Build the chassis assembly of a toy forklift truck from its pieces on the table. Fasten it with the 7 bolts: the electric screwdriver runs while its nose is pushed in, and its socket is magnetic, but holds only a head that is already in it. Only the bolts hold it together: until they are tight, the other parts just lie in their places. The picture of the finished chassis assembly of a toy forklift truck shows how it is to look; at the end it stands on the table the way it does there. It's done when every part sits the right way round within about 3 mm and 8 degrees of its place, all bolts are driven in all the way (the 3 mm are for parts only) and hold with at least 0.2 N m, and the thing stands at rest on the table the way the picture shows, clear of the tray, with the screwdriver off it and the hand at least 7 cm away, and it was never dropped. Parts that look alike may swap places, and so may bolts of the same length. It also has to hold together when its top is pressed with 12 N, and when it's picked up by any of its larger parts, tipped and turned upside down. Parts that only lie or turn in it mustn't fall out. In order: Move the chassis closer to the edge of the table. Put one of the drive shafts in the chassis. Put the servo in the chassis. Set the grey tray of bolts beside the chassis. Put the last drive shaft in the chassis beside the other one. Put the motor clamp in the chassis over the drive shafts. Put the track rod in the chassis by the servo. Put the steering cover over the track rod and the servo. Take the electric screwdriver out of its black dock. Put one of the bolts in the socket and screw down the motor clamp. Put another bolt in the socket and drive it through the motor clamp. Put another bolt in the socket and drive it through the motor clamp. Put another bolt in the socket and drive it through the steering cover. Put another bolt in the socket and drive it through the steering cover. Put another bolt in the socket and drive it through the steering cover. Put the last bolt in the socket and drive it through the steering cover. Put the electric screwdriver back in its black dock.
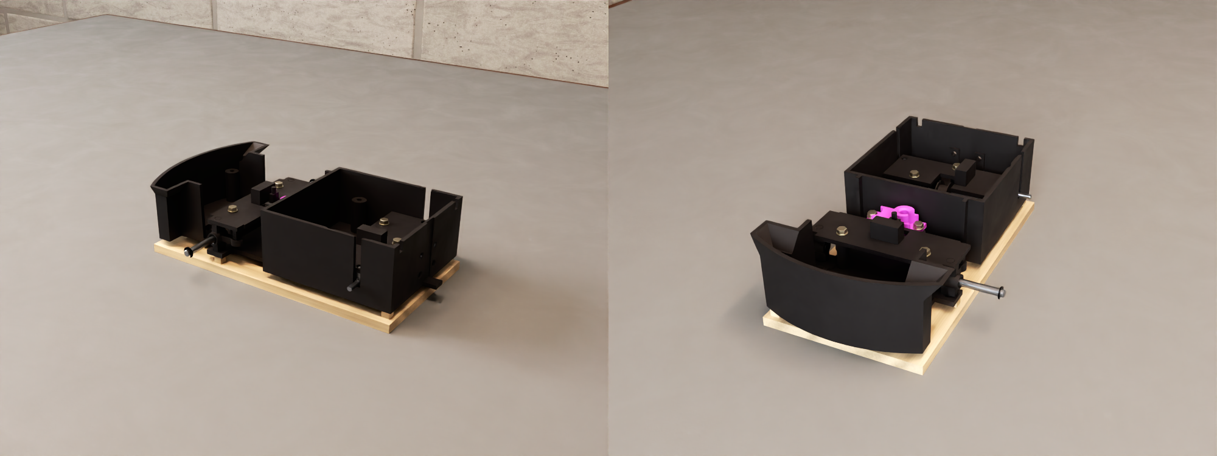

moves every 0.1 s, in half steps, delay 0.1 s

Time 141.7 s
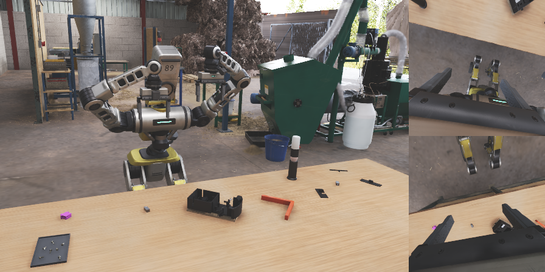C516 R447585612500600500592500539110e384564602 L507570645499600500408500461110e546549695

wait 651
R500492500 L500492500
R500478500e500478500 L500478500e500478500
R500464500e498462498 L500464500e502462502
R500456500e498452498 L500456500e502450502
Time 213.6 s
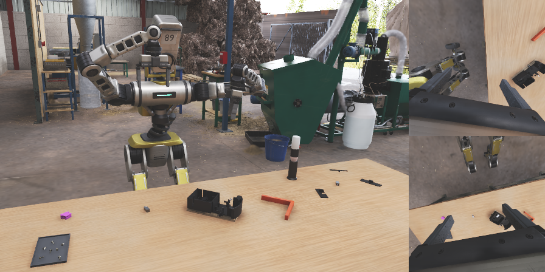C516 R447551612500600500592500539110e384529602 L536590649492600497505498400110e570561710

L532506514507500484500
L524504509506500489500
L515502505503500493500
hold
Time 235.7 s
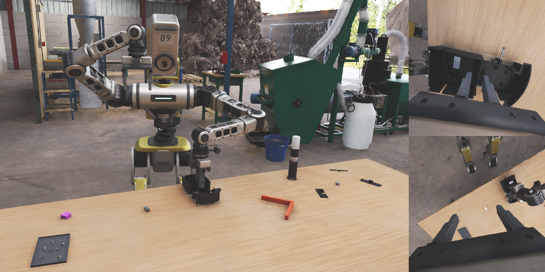C516 R434555591500600500600500502068e369529600 L499646582501600500539500408024e558584622

R508574470500560500460 L522438516500514500500
R511582465500566500477e494518493 L531434522502520500500
R513584465500566500500 L538432525502522500500
R511584467500566500500 L543430530500526500500
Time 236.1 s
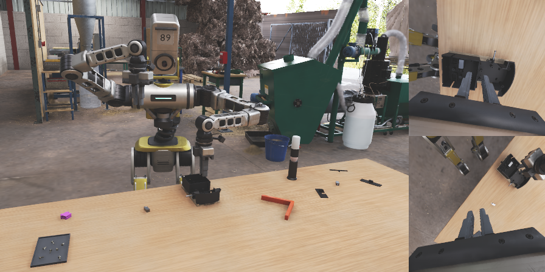C516 R436570585500600501592501461014e368534597 L504633586501600501528500404024e564577628

R509586467500566500500 L546428533500528500500
R509584465500566500500 L548426535502528500500
R510584463498566500500e509520486 L550426532502528500500
R510582461498568500500 L554424533502530502500
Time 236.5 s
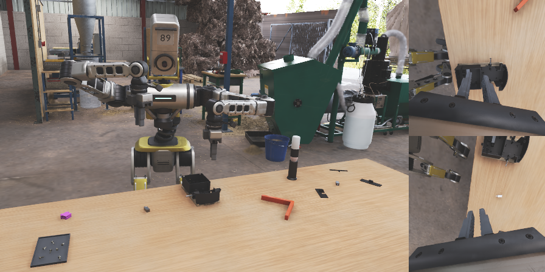C516 R438589577499600501562501422014e369539594 L515617593501600500508500400024e571571639

R510580461500568500500 L552424534502528502500
R510580459500566500500 L547432531500526500500
R510584461498566500500 L540444524500522500500
R509584463498566498500e521526483 L530460518502516500500
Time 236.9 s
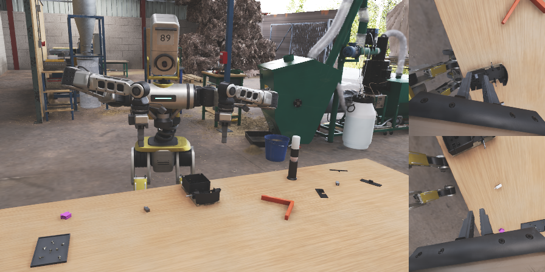C516 R441610568499600501509501400014e374545590 L526600601499600500485500401024e576566649

R509582463498566498500 L519474510502510500500
R507582464500566500500 L507488505
R507586466500568500500
R509586465498568500500
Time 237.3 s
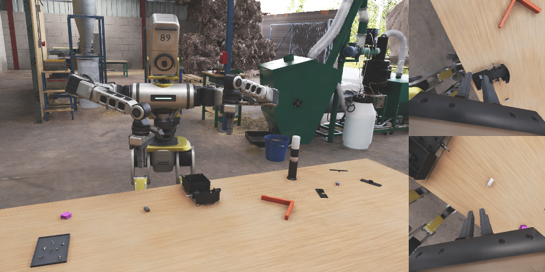C516 R442626561499600501465501406014e379553586 L529597602499600501480501402024e576565651

R509582465498564500500
R507574468498560498500 L500500500500502500500
R504562471500552498500
R503546477500538500500
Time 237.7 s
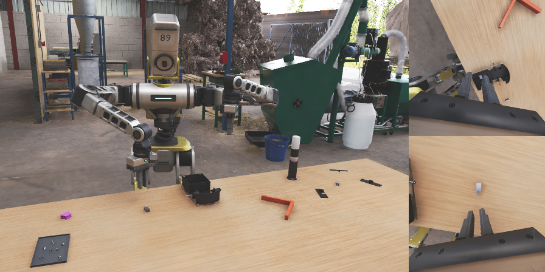C516 R444645553500600501423501436014e385562583 L529597602500600501479501402024e576565651

R505530485498526500500
hold
R502502500
R500500500500500500500
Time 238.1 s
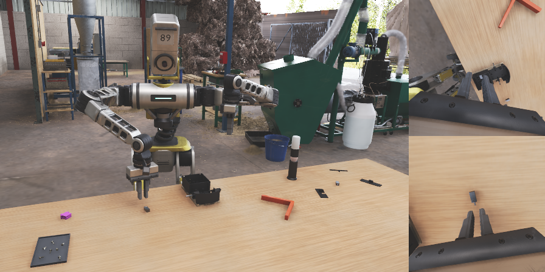C516 R445649551500600500416500446014e388565583 L529597602500600501480501402024e576565651

hold
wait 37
R502506500
R502522502
R502532502
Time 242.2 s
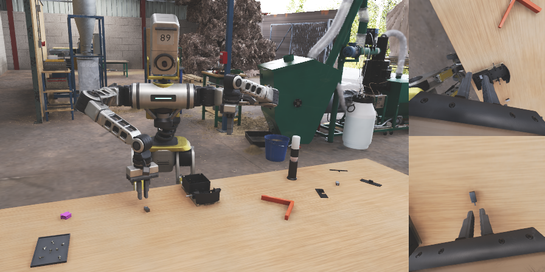C516 R445651551500600500416500446014e388566583 L529597602500600501480501402024e576565651

R502534500500500498500
R502530500
R502526500
R500518502
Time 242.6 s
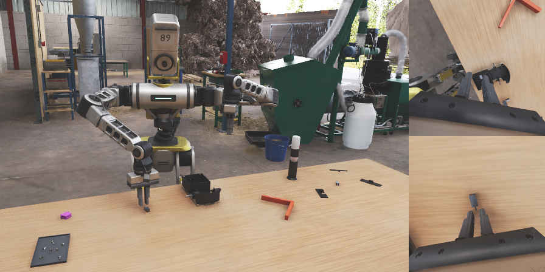C516 R446658551501600500416501446014e389570582 L529597602500600501480501402024e576565651

R500508500
R500500500500500500486
hold
hold
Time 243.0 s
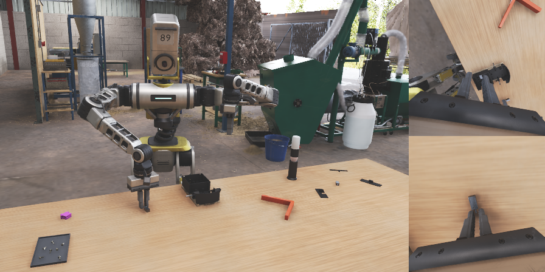C516 R446659551500600500416501446002e390571582 L529597602500600501480501402024e576565651

hold
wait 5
Re490520502
hold
L500502500
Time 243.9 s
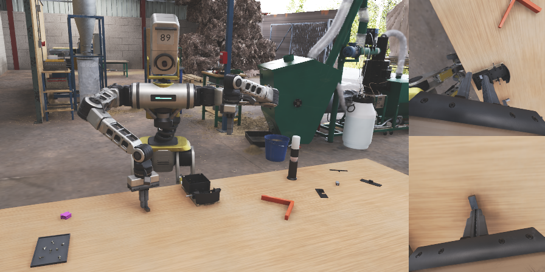C516 R446659551501600500416501446002e388573583 L529596602500600501480501402024e577564651

hold
hold
hold
hold
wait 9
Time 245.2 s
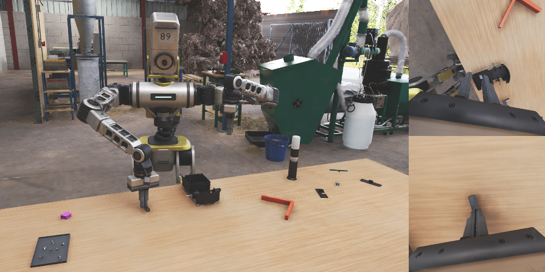C516 R446659551501600500416501446002e388573583 L529597602500600501480501402024e577564651

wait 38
R500486500
R500466500
R508448507500492500500
R516438519502482500500
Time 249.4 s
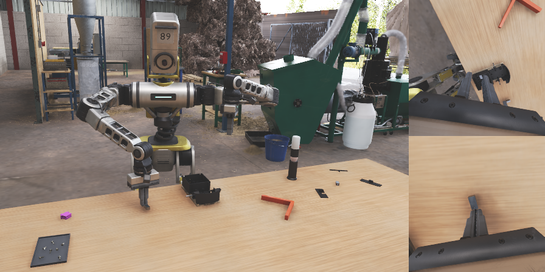C516 R446652551501600500417501444002e387569583 L529597602500600501480501402024e577564651

R528444535500468500500
R541458548500454500500
R549474559500442502500
R553486564500436502500
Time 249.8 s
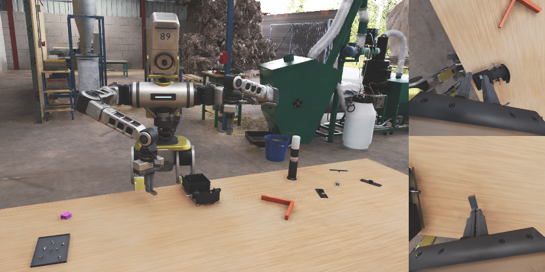C516 R453643560501600500435501424002e390564582 L529597602500600501480501402024e577564651

R553494568500434500500
R554496572500434500500
R555498574500434500500
R554500572500434500500
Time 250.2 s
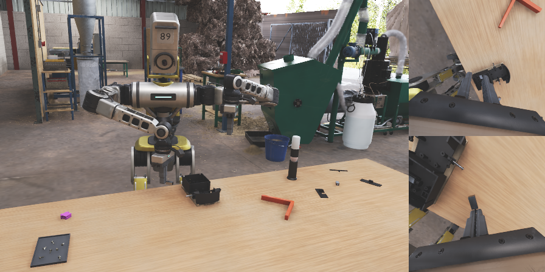C516 R466641577499600500487500401002e398563582 L529597602500600501480501402024e576564651

R551504567500438500500e552498505
R546504562500442502500
R537504549500454502500
R526506533502468500500
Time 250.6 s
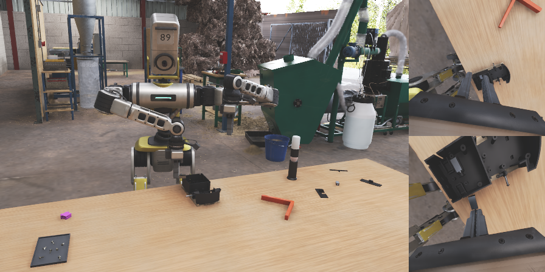C516 R475642589498600500527500404002e409563584 L529597602499600501480501402024e576565651

R514506517502482500500
R506502507
R500500502
hold
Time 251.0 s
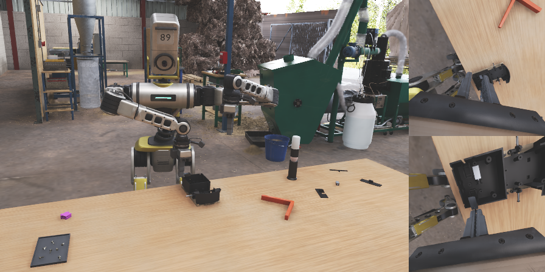C516 R478643593498600500537501407002e411564584 L529597602500600501480501402024e576565651

hold
hold
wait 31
R500504500
R502514502500500498500
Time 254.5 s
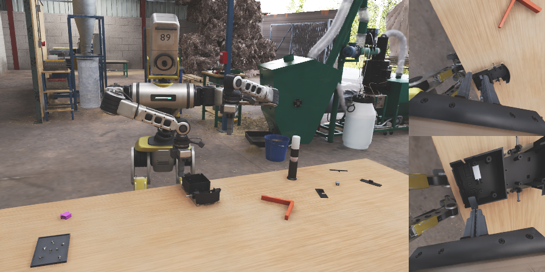C516 R478644593499600500537501407002e411564584 L529597602500600501480501402024e576565651

R504522501
R504520501504500501500
R500516500507500503500
R500514500509500504500
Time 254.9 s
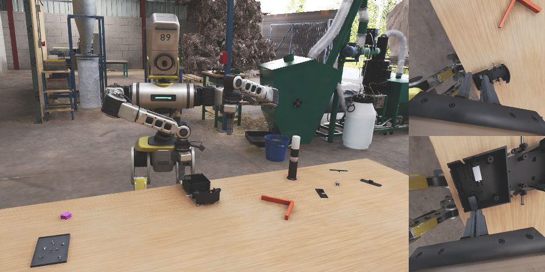C516 R478648593498600503537504407002e412568584 L529597602500600501480501402024e576565651

R500514500511500504500
R500512500511500504500
R498510500511500506500
R500510500511500506500
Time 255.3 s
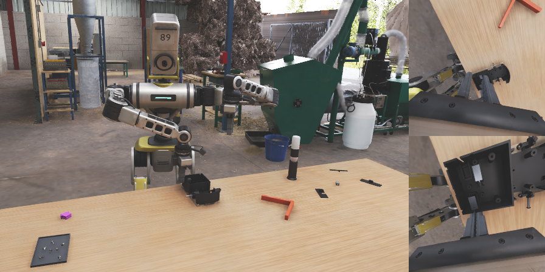C516 R478650593494599511537513408002e414571584 L529597602500600501480501402024e576565651

R500508500509500502500
R500508500504500501500
R500506498
R500504498496500499500
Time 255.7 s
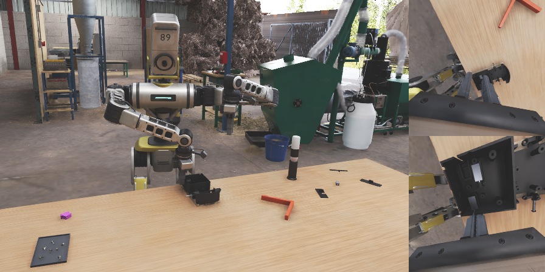C516 R478652593493599515537517409002e414574585 L529597602500600501480501402024e576565651

R500502498491500496500
R500500500484500493500
R500502500482500492500
R500502500484500493500
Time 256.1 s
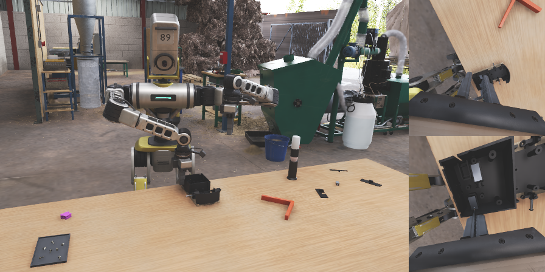C516 R478653593498600504537504407002e413571584 L529597602500600501480501402024e576565651

R500500500489500496500
R500500500493500497500
hold
hold
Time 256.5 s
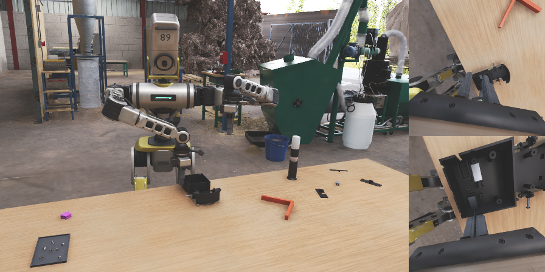C516 R478653593500600499537499407002e413570584 L529597602500600501480501402024e576565651

hold
Re490528500
Le500494502
hold
hold
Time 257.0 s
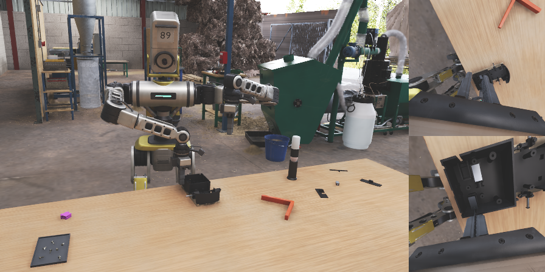C516 R478653593500600499537500407002e411574584 L529597602500600501480501402024e577564651

hold
hold
hold
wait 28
R498504500
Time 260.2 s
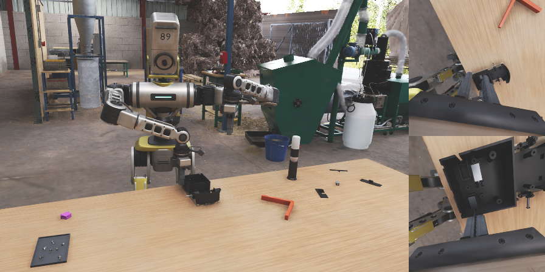C516 R478653593500600499537499407002e411574584 L529597602500600501480501402024e577564651

R498508500
R500508500
R500506500
hold
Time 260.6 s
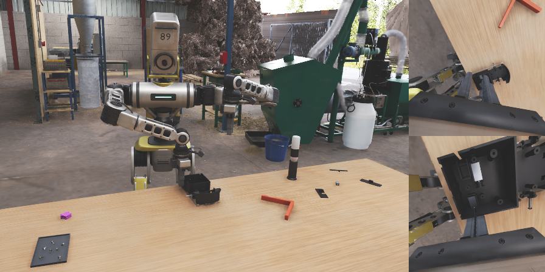C516 R478654593500600499537499407002e411575584 L529597602500600501480501402024e576564651

R500500500500500500514
R500500500500500500512
hold
hold
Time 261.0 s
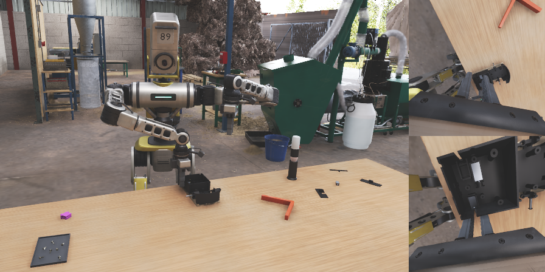C516 R478654593500600499537499407014e411575584 L529597602500600501480501402024e576564651

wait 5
Re494512501
hold
hold
R500502500
